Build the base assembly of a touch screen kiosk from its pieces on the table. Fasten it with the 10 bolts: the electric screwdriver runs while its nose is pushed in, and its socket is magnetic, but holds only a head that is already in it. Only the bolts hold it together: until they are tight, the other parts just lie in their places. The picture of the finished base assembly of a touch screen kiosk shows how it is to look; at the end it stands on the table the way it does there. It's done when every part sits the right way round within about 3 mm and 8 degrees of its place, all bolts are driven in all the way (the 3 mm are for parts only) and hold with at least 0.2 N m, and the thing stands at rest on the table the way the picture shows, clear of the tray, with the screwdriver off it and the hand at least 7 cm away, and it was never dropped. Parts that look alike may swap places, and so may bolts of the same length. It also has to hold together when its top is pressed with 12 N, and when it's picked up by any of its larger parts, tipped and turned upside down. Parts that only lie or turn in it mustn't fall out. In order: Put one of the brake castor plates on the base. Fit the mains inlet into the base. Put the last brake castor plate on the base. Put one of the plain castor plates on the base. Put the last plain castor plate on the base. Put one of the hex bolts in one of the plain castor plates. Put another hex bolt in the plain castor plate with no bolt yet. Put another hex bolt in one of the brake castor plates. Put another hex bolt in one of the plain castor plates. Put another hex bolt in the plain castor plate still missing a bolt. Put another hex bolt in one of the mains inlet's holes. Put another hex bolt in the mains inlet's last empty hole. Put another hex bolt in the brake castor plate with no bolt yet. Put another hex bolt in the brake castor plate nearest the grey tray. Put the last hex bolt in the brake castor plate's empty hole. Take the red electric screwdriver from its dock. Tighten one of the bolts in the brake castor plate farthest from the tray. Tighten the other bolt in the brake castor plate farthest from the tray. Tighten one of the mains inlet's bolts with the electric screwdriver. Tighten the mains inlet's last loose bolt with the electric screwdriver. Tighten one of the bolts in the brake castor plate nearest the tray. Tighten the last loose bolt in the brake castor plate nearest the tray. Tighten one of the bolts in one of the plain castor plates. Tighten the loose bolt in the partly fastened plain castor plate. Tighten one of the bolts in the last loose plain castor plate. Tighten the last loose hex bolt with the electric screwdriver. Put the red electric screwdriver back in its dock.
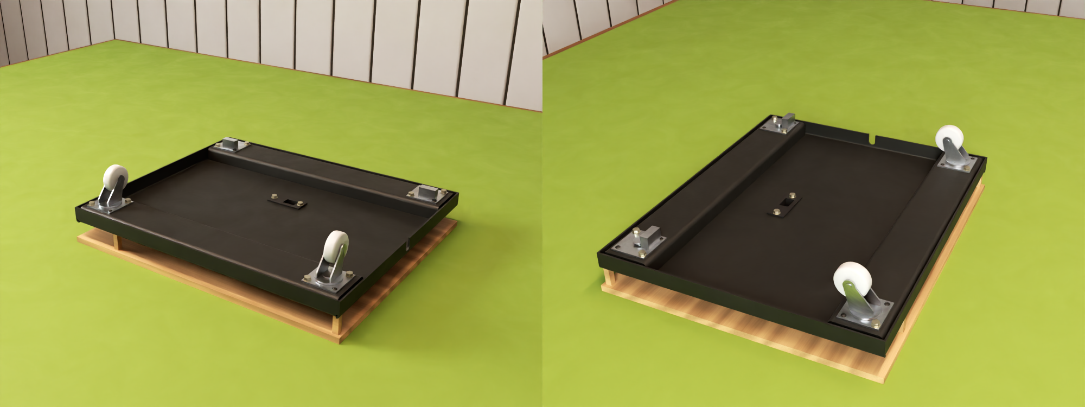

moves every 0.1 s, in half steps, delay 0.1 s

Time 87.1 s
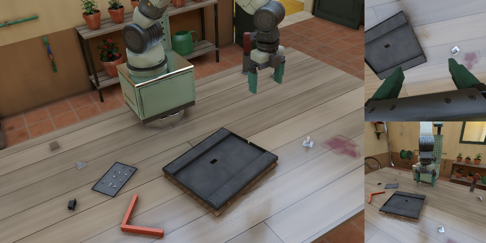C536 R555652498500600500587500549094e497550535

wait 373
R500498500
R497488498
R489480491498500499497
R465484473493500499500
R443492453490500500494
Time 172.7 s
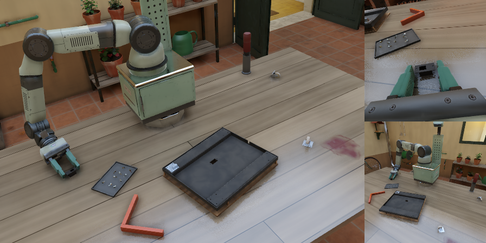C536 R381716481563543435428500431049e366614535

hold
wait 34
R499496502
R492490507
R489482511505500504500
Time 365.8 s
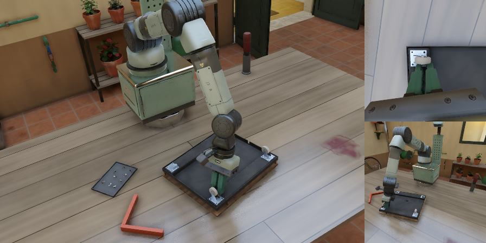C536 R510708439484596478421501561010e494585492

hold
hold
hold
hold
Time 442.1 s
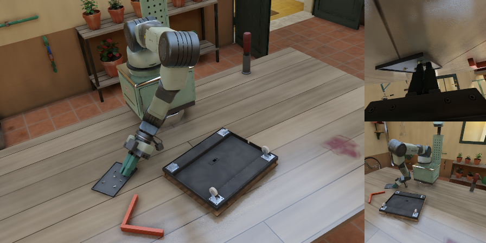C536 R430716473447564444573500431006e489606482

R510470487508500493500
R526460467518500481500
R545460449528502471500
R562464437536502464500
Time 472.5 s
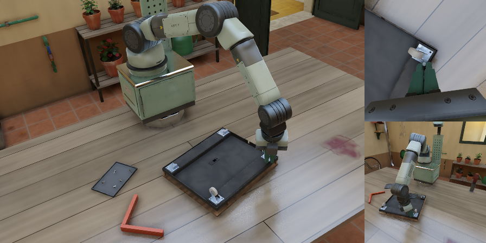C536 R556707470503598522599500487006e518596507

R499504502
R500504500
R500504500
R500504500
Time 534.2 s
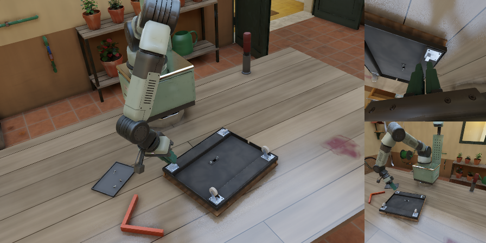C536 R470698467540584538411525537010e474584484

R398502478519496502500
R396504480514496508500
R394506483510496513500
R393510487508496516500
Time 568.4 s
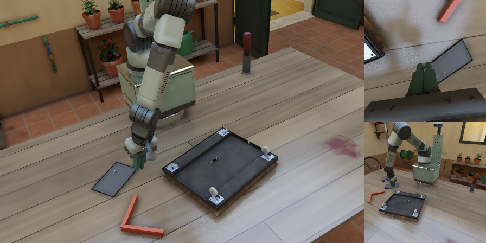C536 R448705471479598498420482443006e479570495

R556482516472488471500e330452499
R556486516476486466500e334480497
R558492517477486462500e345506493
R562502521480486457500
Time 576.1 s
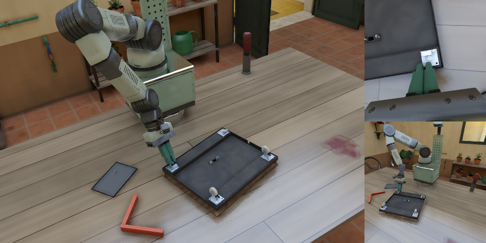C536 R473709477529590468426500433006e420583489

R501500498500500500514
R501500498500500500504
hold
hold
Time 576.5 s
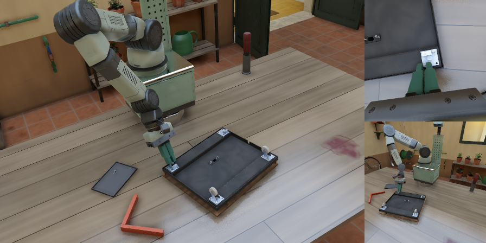C536 R473709477529590468426500433009e420582489

hold
hold
hold
hold
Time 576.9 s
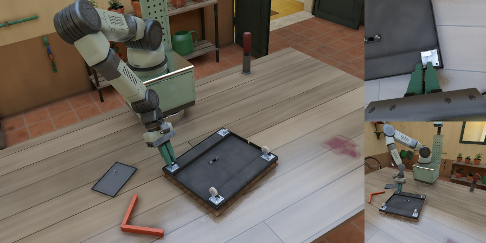C536 R473709477529590468426500433009e420583489

hold
hold
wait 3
Re489508501
hold
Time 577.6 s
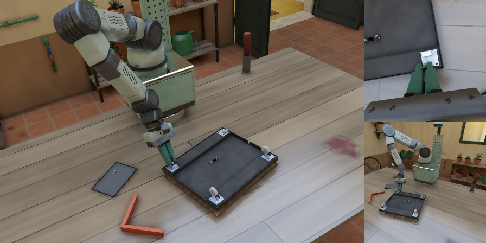C536 R473709477529590468426500433009e419583489

hold
R502500501
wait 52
R494498498500494503500
R487494497498488506500
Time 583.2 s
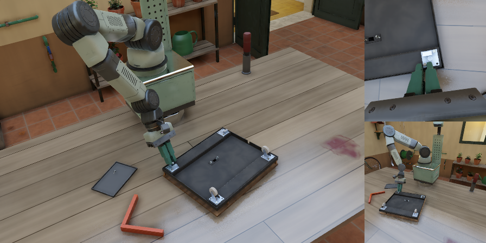C536 R473709477529590468426500432009e419583489

R474490495497474513500
R456488491496458522500
R446488488494448523500
R445488490496444525500
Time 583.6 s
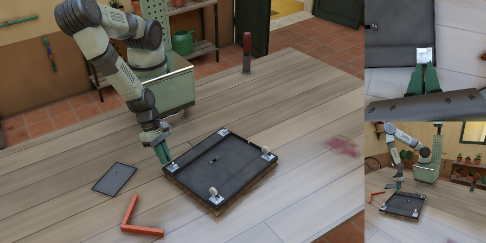C536 R466707475525593472445490417009e423575492

R443490491496442525500
R441494494497440526500
R441498497500442523500
R440496499500442523500
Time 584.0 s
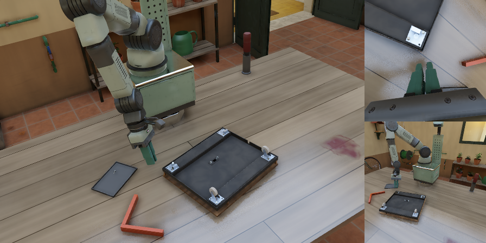C536 R455705474520596478481482403009e427569495

R440498499500442520500
R440500499502440520500
R438504502504438518500
R442504506505438517500
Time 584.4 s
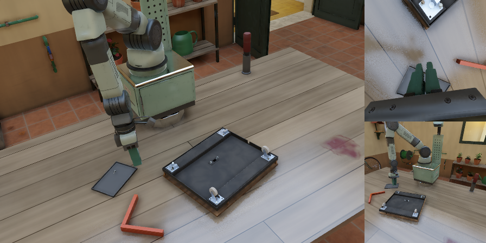C536 R441705474512598487533484407009e426567497

R441506510505440517500
R440508509506440515500
R440512512507442513500
R440514512509442512500
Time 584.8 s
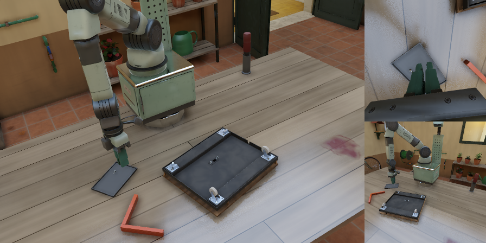C536 R428706476505600495571493430009e423568497

R454518510507454508500
R472520506503472505500
R489516504502488504500
R497506500
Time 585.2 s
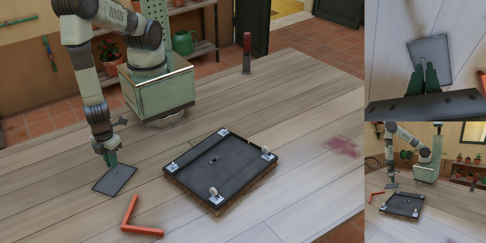C536 R420710478500600500588500453009e420572496

R500500500500500500500
hold
R500500500
hold
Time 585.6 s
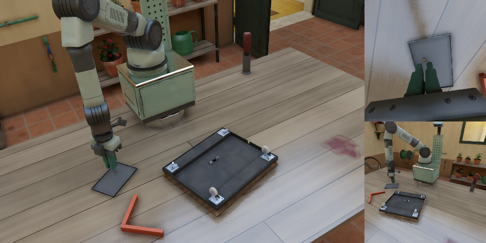C536 R420710478500600500589500454009e420572496

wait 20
R502504501
R502514504500498500500
R502526507500496500500
R503534510500494500500
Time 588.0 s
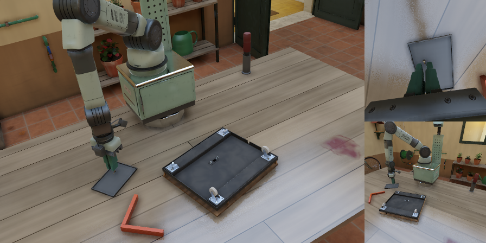C536 R420713479500600500589500455009e421574493

R503534510
R501524506
R500512500
hold
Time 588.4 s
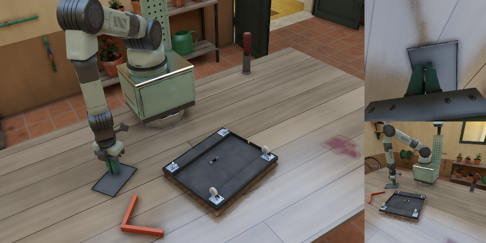C536 R420718480500600500590500456009e423579489

R500502500
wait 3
R500500500500500500497
hold
hold
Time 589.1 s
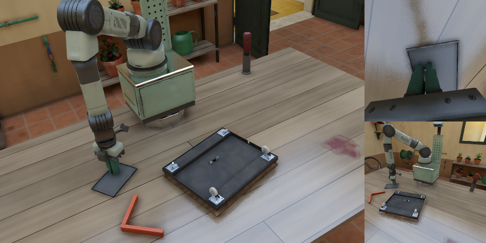C536 R420719480500600500590500456007e423579489

hold
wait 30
R500496500500496500500
R500488500500492500500
R500484500500482500500
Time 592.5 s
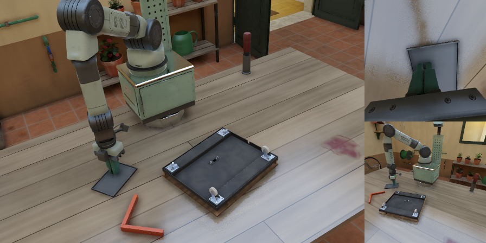C536 R420718480500600500591500459006e423578490

R499486502500466500500
R499492502500452500500
R500496500500446500500
R500498500500444500500
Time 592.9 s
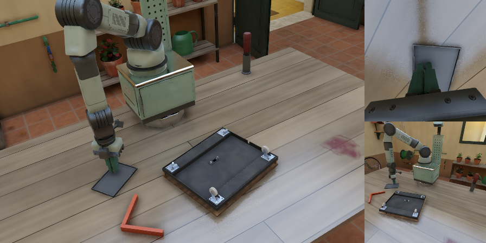C536 R420715480500600500599500490006e422576492

R500502500500446500500
R498506499500454500500
R500512497500470500500
R500516500500484500500
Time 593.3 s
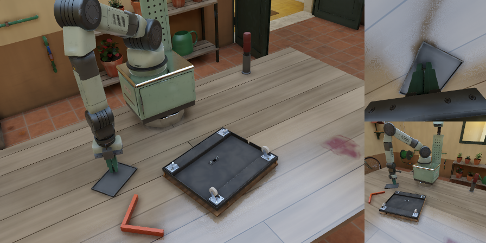C536 R420717480500600500598500522006e421577491

R500514500
R501508498
R500502500500500500500
hold
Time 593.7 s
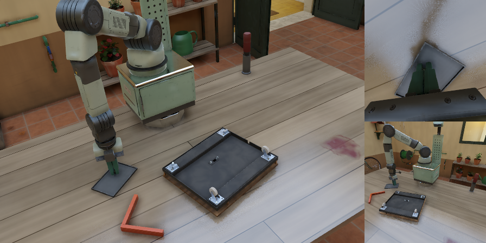C536 R420719480500600500597500525006e422579490

hold
hold
hold
R500500500500500500504
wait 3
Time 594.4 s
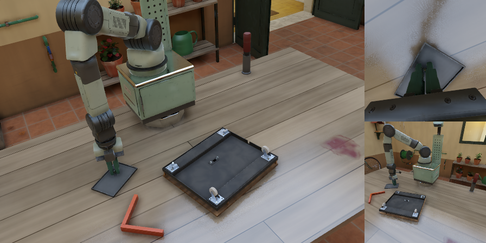C536 R420719480500600500597500525010e422579490

hold
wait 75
R500494500
R500484500
R501470498487500497500
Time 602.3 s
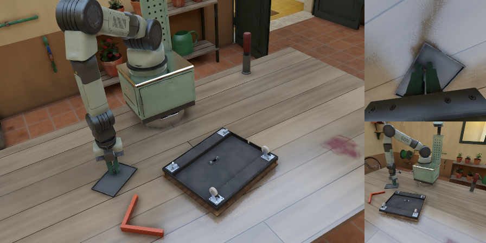C536 R420718480500600500597500525010e422579490

R502456497469500491500
R502454497457500487500
R498456499450500486500
R498462499449500488500
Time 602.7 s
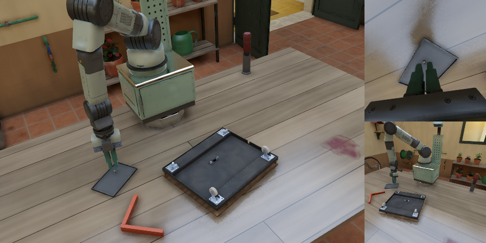C536 R421709479507597477597499525010e433572490

R498470499450500489500
R498484499463500492500
R500500500479500494500
R501508498491500498500
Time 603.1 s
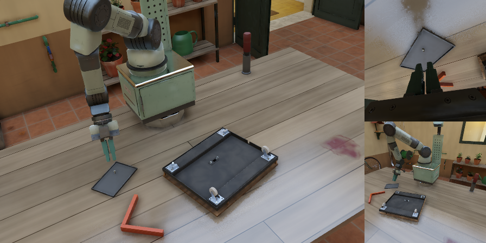C536 R420704479513585449597500525010e427577489

hold
hold
hold
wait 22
R500502500498500499500
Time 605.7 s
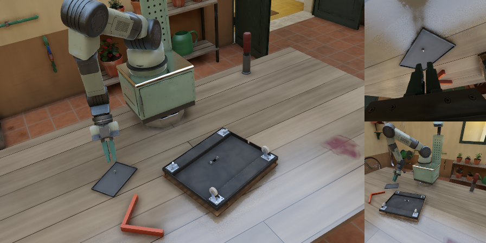C536 R420705479513584447597500525010e426578489

R500508500492500497500
R501514498487498495500
R501524498478496493500
R501530496472496491500
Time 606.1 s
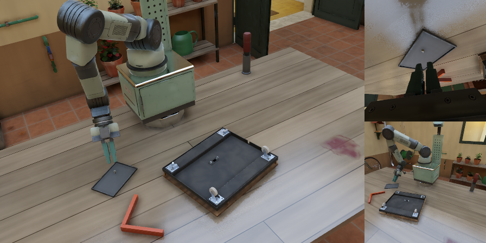C536 R421708479517578440596499526010e420586487

R501534496469496491500
R500534497473496492500
R500526500484498495500
R500518500491500498500
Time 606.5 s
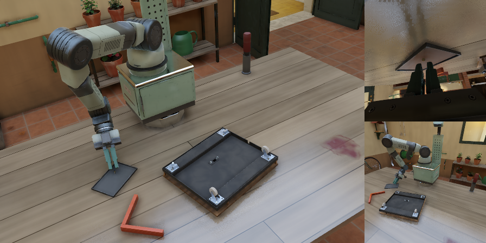C536 R421715479523565427596499529010e409603486

hold
hold
hold
hold
Re479492514
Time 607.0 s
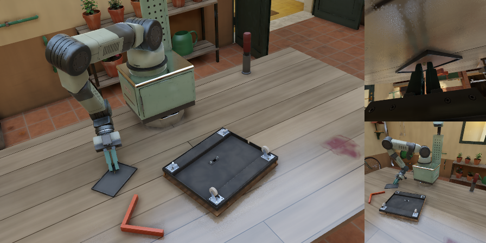C536 R421716478522564426596500529010e408605486

hold
hold
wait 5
R500502500
R500502497
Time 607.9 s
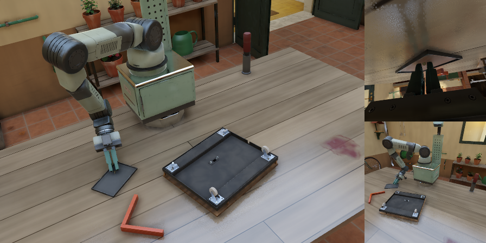C536 R421716478522564426596500529010e405604487

R500502497
hold
hold
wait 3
R500500500502500501490
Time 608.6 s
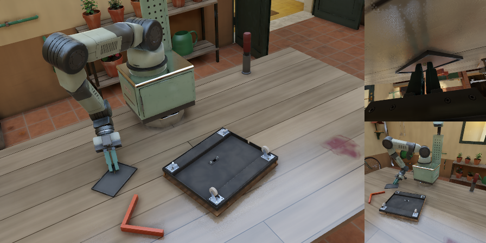C536 R421716478522564426596500529010e405604487

hold
hold
hold
hold
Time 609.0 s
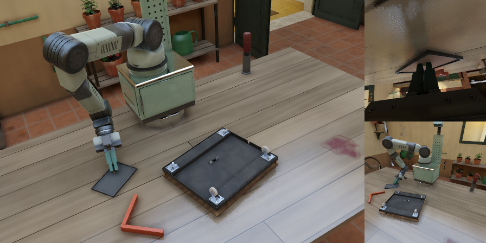C536 R421716478522564427596500529006e406604487

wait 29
R502492501
R507480501503498502500
R525470494510492516500
R545466484521486532500
R564470484529480541500
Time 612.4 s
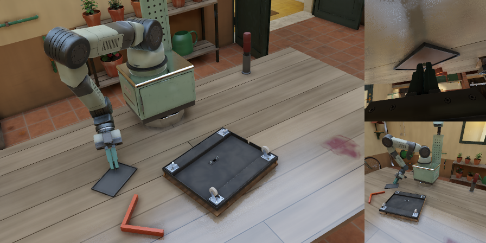C536 R424712477520570431594505532006e417593485

R575478488534474544500
R580482492534472544500
R585482495535468543500
R588482501535466540500
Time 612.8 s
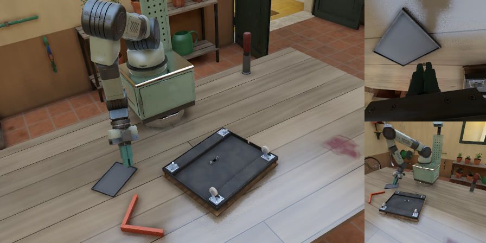C536 R440707475506588452582523553006e454575486

R592482506533464539500
R597484512531460535500
R599484519532458530500
R600484525532458527500
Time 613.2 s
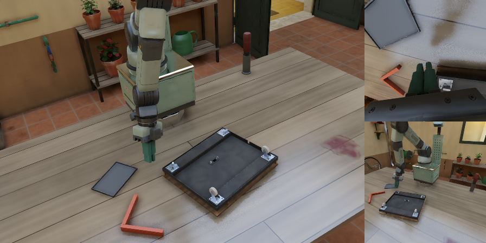C536 R459703476492596474556526578006e484567500

R603486530529456525500
R598488536527456521500
R599488542524454518500
R593490547522454514500
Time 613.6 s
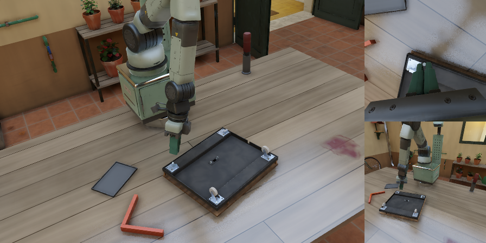C536 R481700483480597490524515596006e500565513

R590494550519454512500
R591496559517454511500
R588498566514454508500
R583502570511454506500
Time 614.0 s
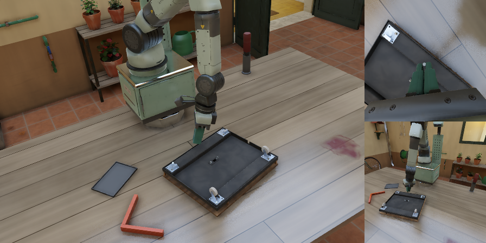C536 R501699495474596495489503599006e508565522

R580504570508452503500
R575504574503450502500
R565504576500452503500
R556512577496454502500
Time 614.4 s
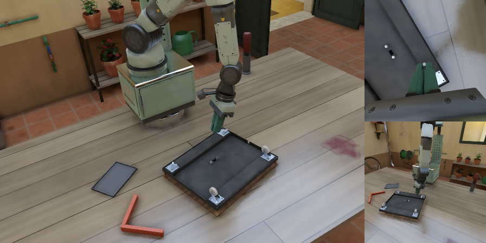C536 R517699510474596489455498589006e517565536

R545522569494458501500
R527528547494470501500
R508528519497486500500
R499518502
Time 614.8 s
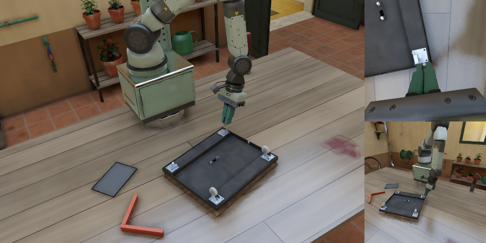C536 R525704522476595479433500575006e525570549

R498508499500498500500
R498502499
hold
hold
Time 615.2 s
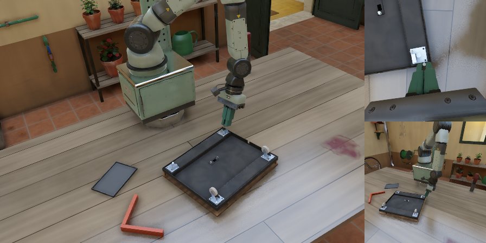C536 R525706522477595479432500574006e526571549

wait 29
R498500499
R494500498
R492502497
R494506498
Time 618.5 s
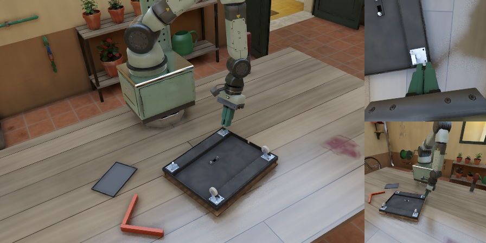C536 R524706521477595479432500574006e526571549

R496506499
R497504498
R498504499
R500506500
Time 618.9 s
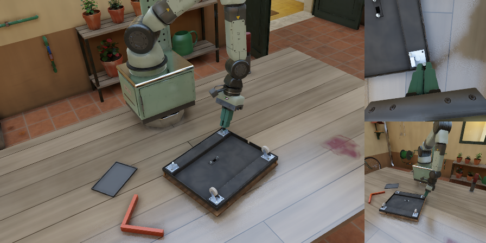C536 R523707521477595479432500574006e526572549

hold
R500504500
R500504500
R500504500
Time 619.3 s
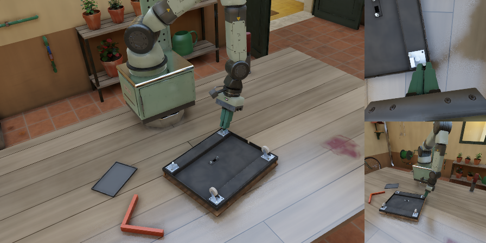C536 R523708521477595479432500574006e527573549

hold
hold
hold
hold
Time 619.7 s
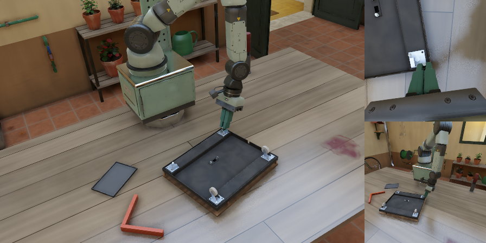C536 R523708521476595478432500574006e527573549

hold
hold
hold
R500500500
